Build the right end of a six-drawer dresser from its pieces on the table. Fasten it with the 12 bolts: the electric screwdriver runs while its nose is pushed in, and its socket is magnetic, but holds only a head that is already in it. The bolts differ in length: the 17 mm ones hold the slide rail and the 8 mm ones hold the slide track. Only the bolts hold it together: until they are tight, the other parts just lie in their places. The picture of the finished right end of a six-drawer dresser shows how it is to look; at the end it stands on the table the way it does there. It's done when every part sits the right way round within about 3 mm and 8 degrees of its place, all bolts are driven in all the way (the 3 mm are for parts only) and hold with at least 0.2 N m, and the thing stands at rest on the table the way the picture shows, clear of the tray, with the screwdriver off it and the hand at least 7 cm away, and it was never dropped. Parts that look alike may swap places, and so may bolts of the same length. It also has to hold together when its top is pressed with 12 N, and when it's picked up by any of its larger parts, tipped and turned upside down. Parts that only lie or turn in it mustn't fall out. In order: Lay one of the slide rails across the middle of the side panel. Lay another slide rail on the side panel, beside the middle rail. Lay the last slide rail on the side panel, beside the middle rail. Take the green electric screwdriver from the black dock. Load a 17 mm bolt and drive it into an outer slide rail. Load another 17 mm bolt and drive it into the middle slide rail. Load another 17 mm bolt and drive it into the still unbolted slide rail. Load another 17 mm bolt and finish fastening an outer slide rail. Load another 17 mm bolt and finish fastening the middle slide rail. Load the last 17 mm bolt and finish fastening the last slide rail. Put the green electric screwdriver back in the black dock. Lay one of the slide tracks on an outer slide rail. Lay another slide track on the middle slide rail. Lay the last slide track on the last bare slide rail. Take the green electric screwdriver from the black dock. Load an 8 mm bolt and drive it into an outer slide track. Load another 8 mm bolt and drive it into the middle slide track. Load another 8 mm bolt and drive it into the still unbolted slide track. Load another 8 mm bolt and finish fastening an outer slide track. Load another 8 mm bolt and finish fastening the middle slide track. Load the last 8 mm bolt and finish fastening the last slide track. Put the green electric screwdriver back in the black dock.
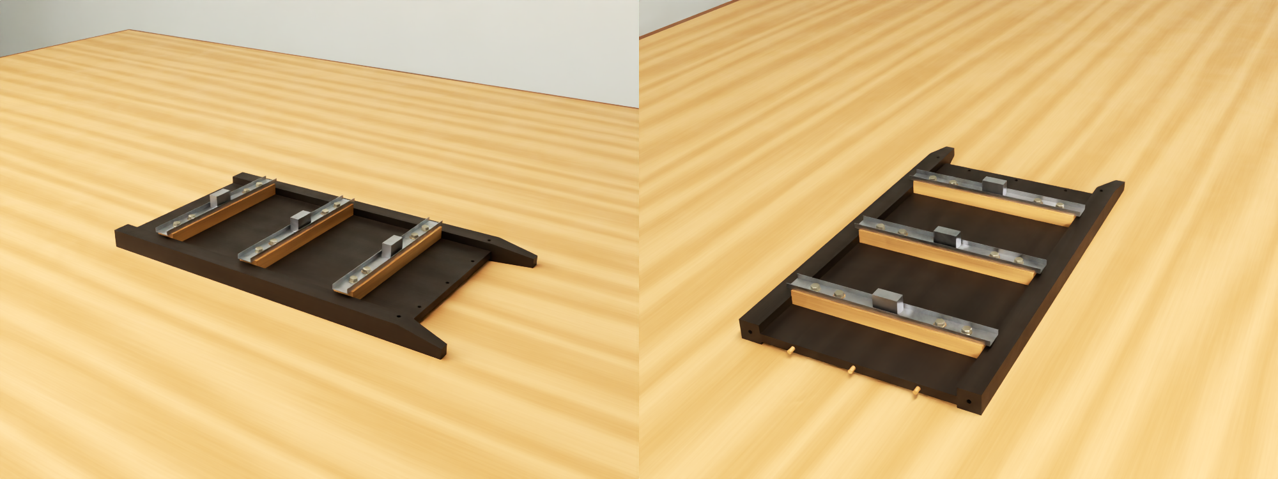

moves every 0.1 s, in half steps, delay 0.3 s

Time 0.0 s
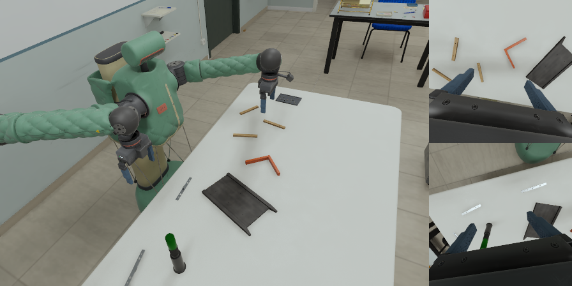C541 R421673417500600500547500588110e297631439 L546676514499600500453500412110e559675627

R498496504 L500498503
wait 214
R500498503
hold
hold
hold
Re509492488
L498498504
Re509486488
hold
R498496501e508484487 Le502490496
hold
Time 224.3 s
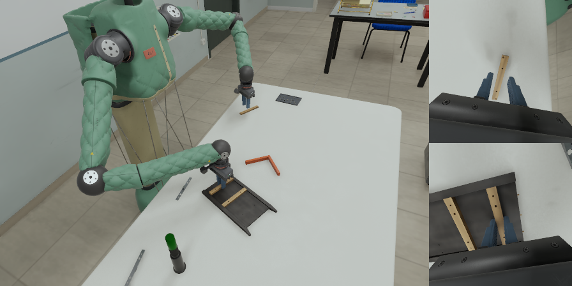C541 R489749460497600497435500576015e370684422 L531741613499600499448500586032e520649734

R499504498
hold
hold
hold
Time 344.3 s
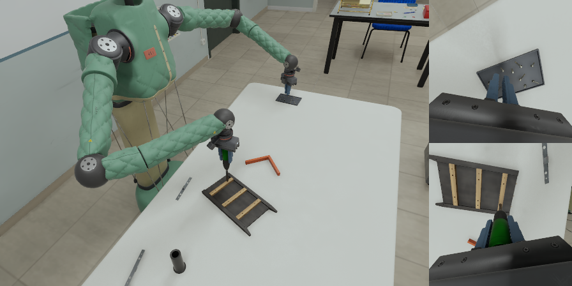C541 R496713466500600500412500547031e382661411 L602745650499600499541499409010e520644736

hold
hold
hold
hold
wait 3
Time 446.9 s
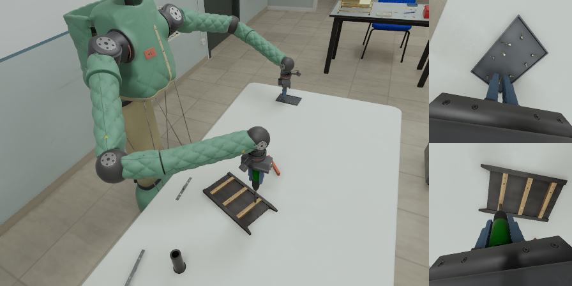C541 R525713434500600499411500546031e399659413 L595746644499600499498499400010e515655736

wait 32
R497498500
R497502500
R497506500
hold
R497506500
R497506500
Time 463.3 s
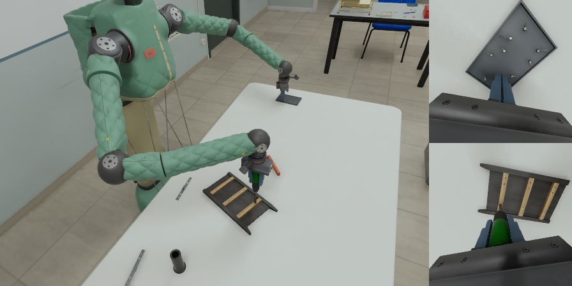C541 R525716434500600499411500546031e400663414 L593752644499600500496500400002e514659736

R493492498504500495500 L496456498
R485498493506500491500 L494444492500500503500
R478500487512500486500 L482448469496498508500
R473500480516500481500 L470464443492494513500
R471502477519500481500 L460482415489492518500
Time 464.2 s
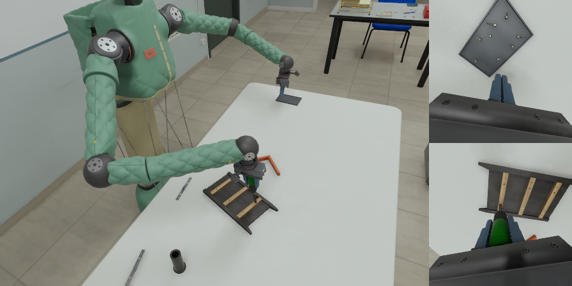C541 R521715430514598511412507547031e386664412 L588740633491599495500495400002e516659734

R486500491505500496500 L450496395487490527500
R492488496502500499500 L450498395487490527500
R495476496 L451496397487490527500
R497456502 L450490402489490526500
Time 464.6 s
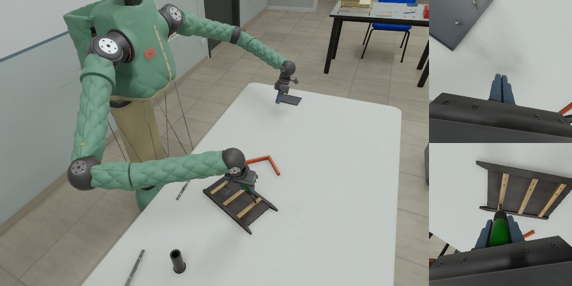C541 R516717427527594522413514548031e374664411 L578739611474595484510486401002e520669723

R497442510 L448488399489488526500
R502442533498500504500 L448490399490490527500
R507450560495500506500 L447492402489490528500e510548423
R511458582493500510500 L448492399489490528500
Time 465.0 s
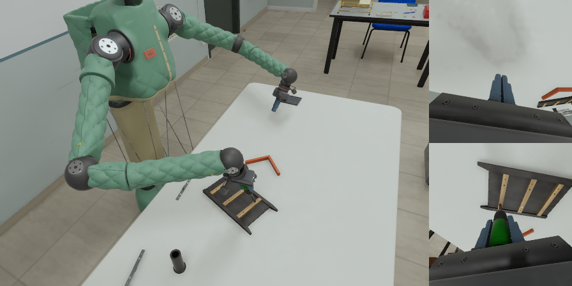C541 R515713426528593522413514548031e373662410 L568738589458587474520481404002e523680710

R511462592491500512500 L451492400490490527500
R512460598491500512500 L450490395491492529500
R513460598491500512500e577502510 L456488396491492529500
R511460599491500512500 L455488399491492529500
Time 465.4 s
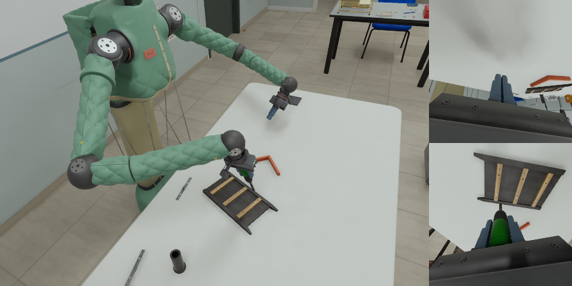C541 R516703436523595519413512548031e378661410 L557737568444575465531480407002e524689697

R508460598491500512500 L452488401491492529500
R507462600491500512500 L450488405493494528500
R509462600491500512500 L451488407493494528500
R513466602490500513500 L449490401494494529500
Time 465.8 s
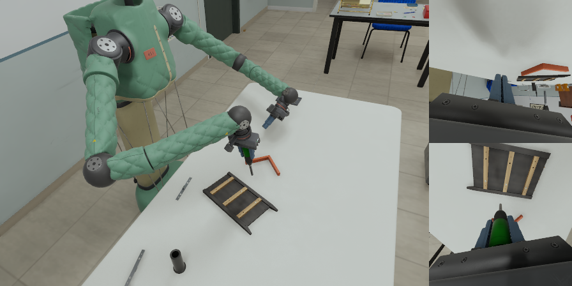C541 R519696456515598513412508547031e391661412 L548735546432560458540482410002e523699681

R514468604490500513500e603492531 L447490395493494530500
R511478589492500509500e587468520 L452490398493494530500
R508484571493500508500e570458513 L456488403494496529500
R503496548496500505500e548464507 L455488402494496529500
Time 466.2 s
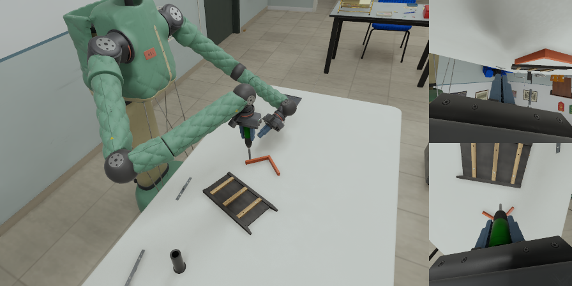C541 R521689476507600505412503547031e408661416 L538733526423542452547488413002e520708664

R501504522e524476502 L452488401494496529500
R498508504 L459492418495498524500
L468490434496498518500
R498498501 L484492462498498511500
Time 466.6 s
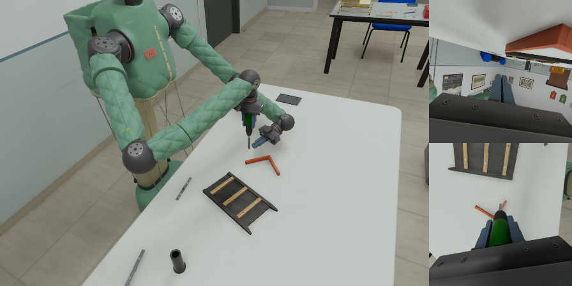C541 R523687491501600500412501547031e422654419 L528731504417522448552495415002e514715645

hold
hold
hold
hold
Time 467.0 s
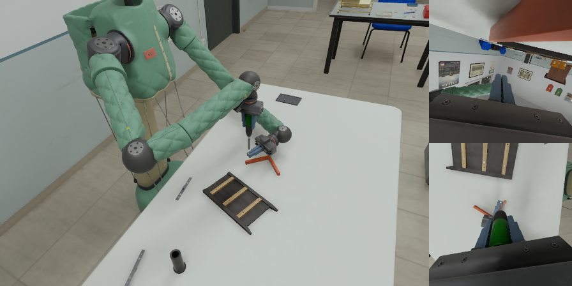C541 R523688491501600501412500547031e422653418 L522730490416509447553500415002e509719632

L498498501
hold
hold
hold
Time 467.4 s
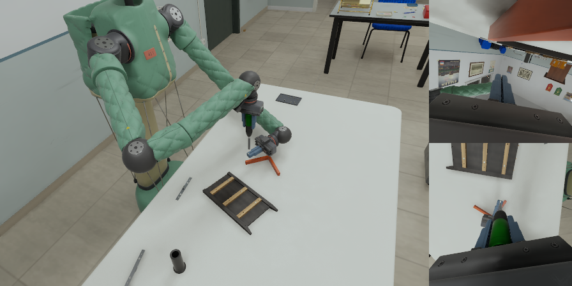C541 R523688491501600500412500547031e422653418 L522730490416509447553500415002e509719631

hold
hold
hold
hold
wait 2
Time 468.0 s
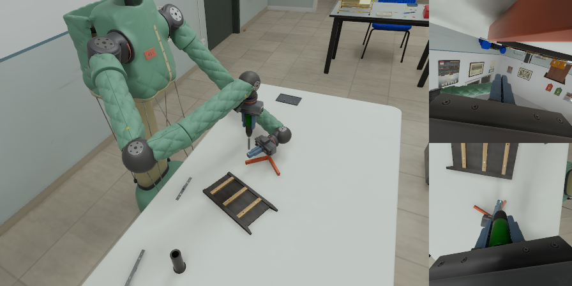C541 R523688491501600500412500547031e422653418 L522730490416509447553500415002e509719631

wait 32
R498500501
R496510498
R493516498
R493516498
R497510500
R498508501
R500506503 L500496503
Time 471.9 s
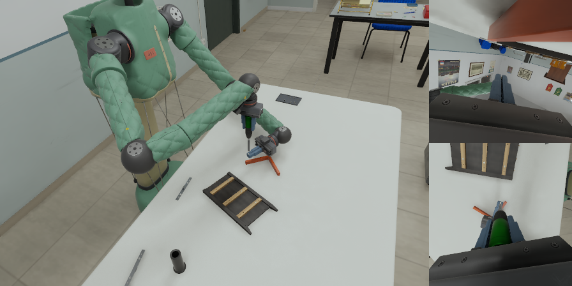C541 R523691490501600500412500547031e421654418 L522730490416509447553500415002e509719631

R498506504
R500504503
R500504503
R500506503
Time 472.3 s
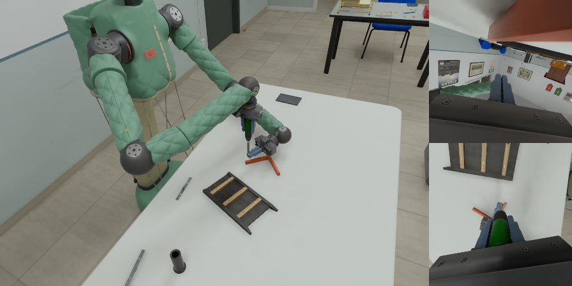C541 R523694490501600500412500547031e420655418 L522730490416509447553500415002e509719631

R501508504
R501508504
hold
R498500504
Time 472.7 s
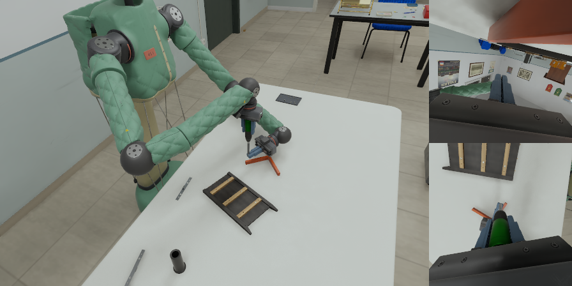C541 R523695490500600500412500547031e420655418 L522731490416510447553500415002e509719631

R498494504
R500494503
R500496503
hold
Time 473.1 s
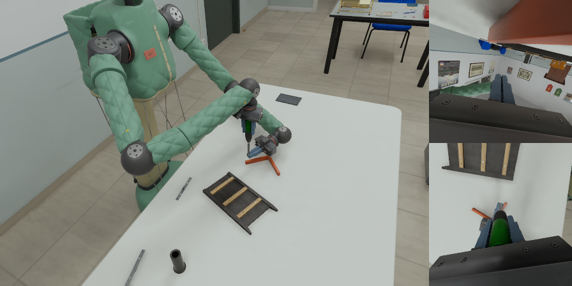C541 R523696490500600500412500547031e420656419 L522731490416510447553500415001e509718631

hold
hold
Re503542518
hold
hold
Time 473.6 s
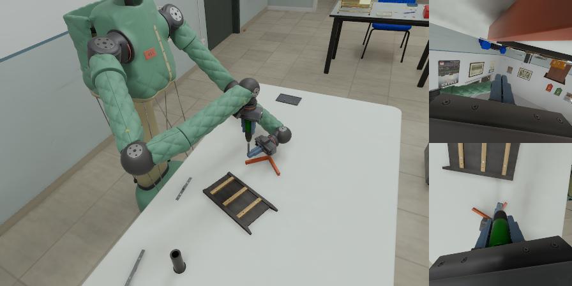C541 R523695490500600500412500547031e420656418 L522730490416509447553500415001e509719631

hold
hold
hold
hold
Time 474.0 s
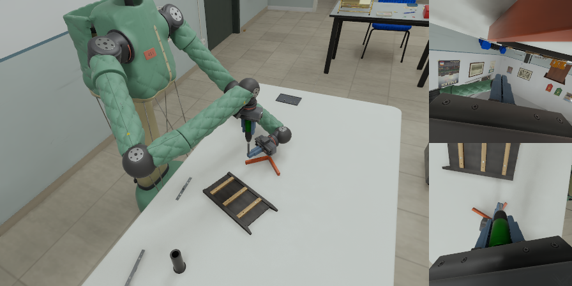C541 R523695490501600500412500547031e420660420 L522730490416509447553500415001e509719631

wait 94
L500496503500500500514
L500496503500500500513
hold
hold
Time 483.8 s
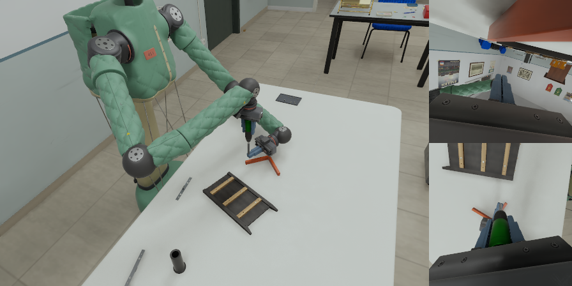C541 R523695490501600500412500547031e420660420 L522730490416509447553500415001e509719631

hold
L505496506
L514496512
R488496494 L529494523e518484501
R473498477 L542494536503500498500
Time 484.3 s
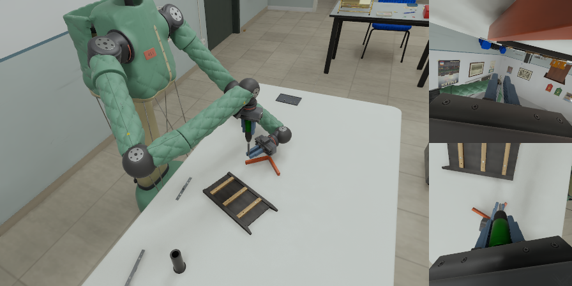C541 R523695490501600500412500547031e420660420 L522730490416509447553500415014e509719631

R452502458 L548496559512498493500
R432506441 L549498580520498490500
R421508434 L549502593526498488500
R421506434498500501500 L547502594528496487500
